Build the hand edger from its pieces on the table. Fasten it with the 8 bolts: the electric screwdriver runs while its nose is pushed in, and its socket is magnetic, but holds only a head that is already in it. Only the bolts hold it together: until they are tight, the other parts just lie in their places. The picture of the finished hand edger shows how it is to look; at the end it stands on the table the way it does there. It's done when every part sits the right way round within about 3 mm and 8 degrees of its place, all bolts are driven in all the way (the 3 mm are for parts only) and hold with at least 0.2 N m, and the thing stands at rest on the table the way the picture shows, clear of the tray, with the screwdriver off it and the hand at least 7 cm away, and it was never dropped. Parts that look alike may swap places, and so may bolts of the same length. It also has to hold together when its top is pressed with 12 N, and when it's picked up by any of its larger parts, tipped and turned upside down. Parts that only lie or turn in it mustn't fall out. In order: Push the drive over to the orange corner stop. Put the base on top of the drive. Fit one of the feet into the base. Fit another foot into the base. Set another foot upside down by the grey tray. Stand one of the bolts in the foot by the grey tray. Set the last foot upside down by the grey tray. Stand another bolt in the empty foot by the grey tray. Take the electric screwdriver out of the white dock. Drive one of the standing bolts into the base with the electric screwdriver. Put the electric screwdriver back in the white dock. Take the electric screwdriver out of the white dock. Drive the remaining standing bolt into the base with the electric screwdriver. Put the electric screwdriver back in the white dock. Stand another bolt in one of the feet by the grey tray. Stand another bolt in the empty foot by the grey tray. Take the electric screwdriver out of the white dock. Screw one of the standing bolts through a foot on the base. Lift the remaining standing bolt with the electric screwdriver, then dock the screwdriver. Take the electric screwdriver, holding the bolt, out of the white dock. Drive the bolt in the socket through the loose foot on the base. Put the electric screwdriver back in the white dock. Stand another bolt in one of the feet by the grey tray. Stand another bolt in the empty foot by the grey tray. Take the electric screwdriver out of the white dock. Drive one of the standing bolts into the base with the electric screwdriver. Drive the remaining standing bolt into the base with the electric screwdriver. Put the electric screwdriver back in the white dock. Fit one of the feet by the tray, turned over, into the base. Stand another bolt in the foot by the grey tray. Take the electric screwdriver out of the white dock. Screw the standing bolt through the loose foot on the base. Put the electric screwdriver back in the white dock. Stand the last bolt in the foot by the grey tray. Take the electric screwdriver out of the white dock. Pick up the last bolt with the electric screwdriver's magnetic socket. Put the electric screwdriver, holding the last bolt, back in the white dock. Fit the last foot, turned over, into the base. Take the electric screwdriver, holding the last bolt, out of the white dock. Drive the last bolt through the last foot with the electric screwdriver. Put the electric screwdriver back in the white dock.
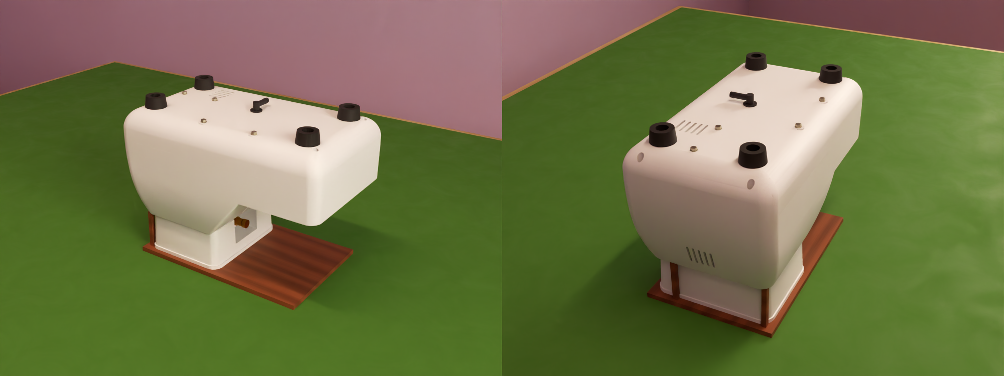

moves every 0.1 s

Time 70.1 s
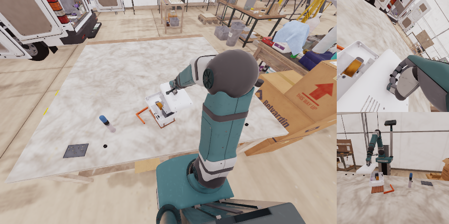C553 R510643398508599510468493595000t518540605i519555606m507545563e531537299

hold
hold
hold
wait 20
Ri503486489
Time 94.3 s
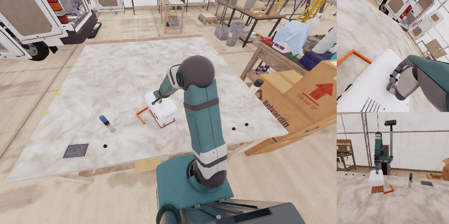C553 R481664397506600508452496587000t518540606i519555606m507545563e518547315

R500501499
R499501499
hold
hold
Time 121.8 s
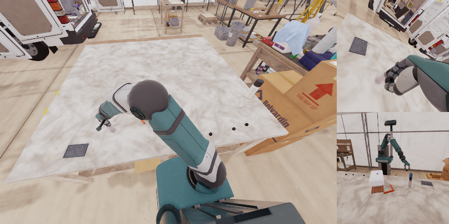C553 R401658343499600500414499551019t515530624i523563625m506564625e490551297

R526466524500506499500
R529472528500507500500
R533483533500509500500
R535494537500509500500
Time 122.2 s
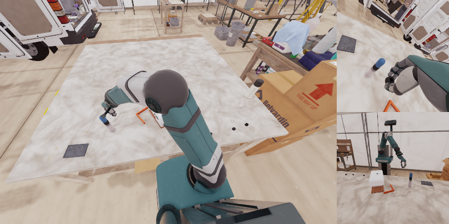C553 R414644356499600500420499561019t515530624i523563625m506564625e499545297

R536502540500510499500
R536505541500510499500
R536506541500510499500
R535505541501509500500
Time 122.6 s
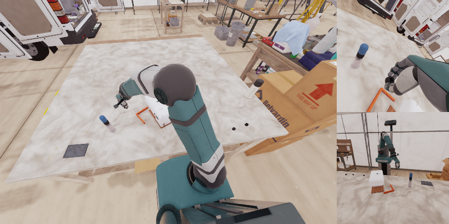C553 R428646370500600500429500570019t515530624i523563625m506564625e504545302

R534505542501509500500
R533504543500510500500
R531504543500509500500
R530503543500509500500
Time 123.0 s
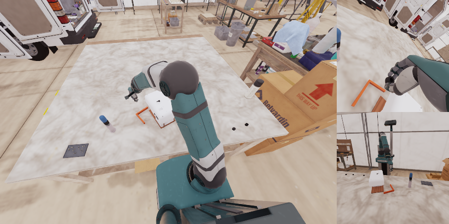C553 R441647388500600500440500580019t515530624i523563625m506564625e507547309

R531505543500509500500
R531506542501508500500
R530505541501507500500
R527504537500507500500
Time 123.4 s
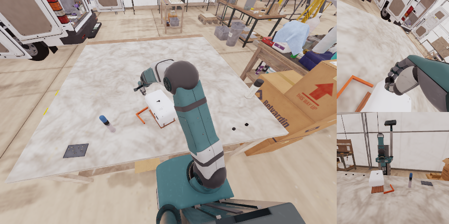C553 R455650408500600500452500587019t515530624i523563625m506564625e509552318

R520507525500505500500
R513509514501503500500
R506506506t500505499
hold
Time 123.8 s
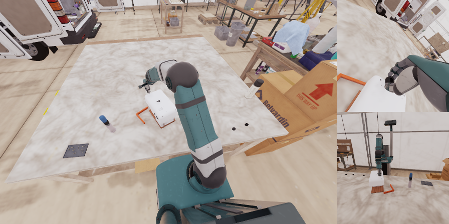C553 R461653415500600500456500590019t515530624i523563625m506564625e510556323

hold
hold
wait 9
R500501499
R500507497
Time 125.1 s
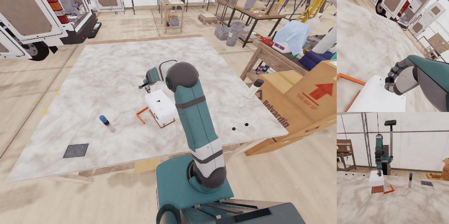C553 R461653415500600500456500590019t515530624i523563625m506564625e511556323

R499513495
R499515495500499500500
R499514495
R499511497
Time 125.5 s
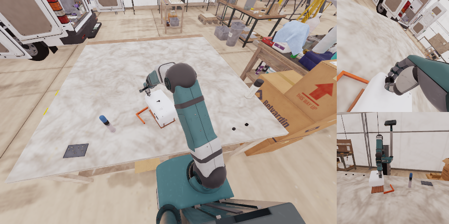C553 R461660413500600500455500589019t515530624i523563625m506564625e510557324

R500507498
R500504500
hold
hold
hold
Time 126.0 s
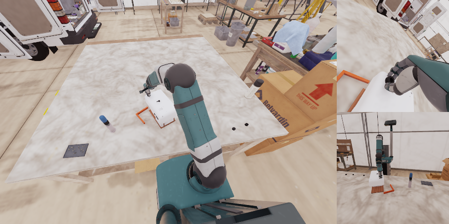C553 R460660413500600500455500589019t515530624i523563625m506564625e509558324

hold
Rt500503500i500499500m500498499
Rt500501500i500499500m500499500
Rt500498500i500502500m500502500
Ri500503500m500502500
Rt500498500i500502500
hold
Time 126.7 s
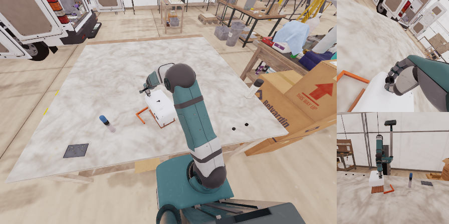C553 R460660413500600500455500589022t515530624i523566625m506566625e509558324

Rt500494500i500503500m500504500
Rt500493500m500503500
Rm500503500
R501501499t500494501
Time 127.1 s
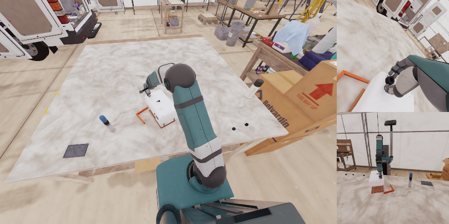C553 R460661413500600500455500589029t515526623i524569625m506570625e509558324

Rt500490501i500505500m500505500
Rt500489501
Rt500490501i500504500
Rt500493501i500502500
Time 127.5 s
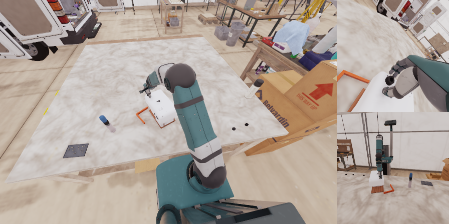C553 R460660413500600500455500589041t515518624i524573625m506574625e509557324

R500498500
R500491499
R501484498t500502500
R502481496t500505500
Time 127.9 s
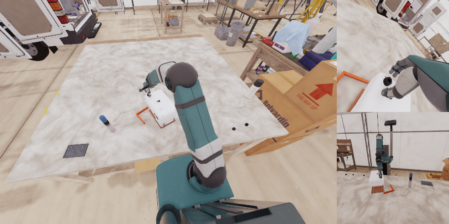C553 R461656412500600500455500589045t515515625i524574625m506574625e510556322

R502485496
R501493498
Rt500502499
hold
R500500500t500501500
hold
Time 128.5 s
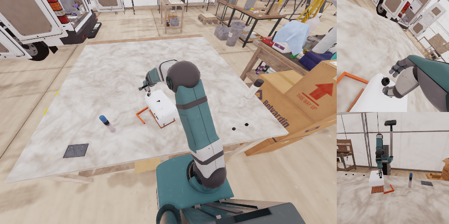C553 R461653411500600500455500589040t515519625i524574625m506574625e511553320

hold
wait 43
R503501501
R513503502500502500500
R525505504500505500500
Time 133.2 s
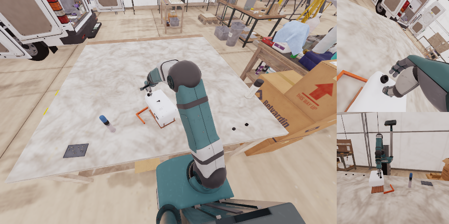C553 R465654412500600500457500590040t515519625i524574625m506574625e512553321

R538507507500507500500
R546509508500508500500
R550510508500509500500
R552509507500509500500
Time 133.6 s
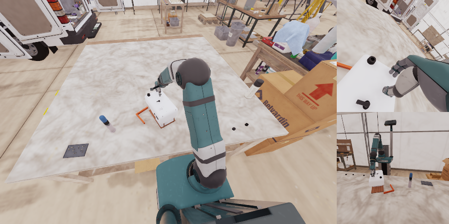C553 R484658415499600500469500595040t515519625i524574625m506574625e518552322

R553509508500509499500
R553510508500509499500
R553510506500509500500
R554508503500510500500
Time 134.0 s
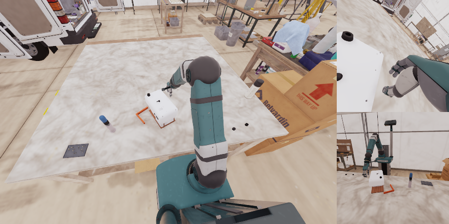C553 R503662417500600500481500598040t515519625i524574625m506574625e526552324

R555509500500510500500
R554511498500509499500
R552512497500509499500
R551511496500509500500
